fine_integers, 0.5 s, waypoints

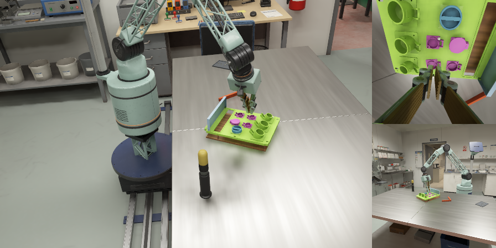R -36 -787 866, 38 1 -93, -4 100 0, 6. Base. Camera -1257 -1310 1708, 66 49 -57, 55 -83 -9
-3649,-78725,86572,-512,27554,109,556,0,0,0

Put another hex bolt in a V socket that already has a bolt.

-3547,-78828,86653,434,27670,43,15,-17,-8,-1
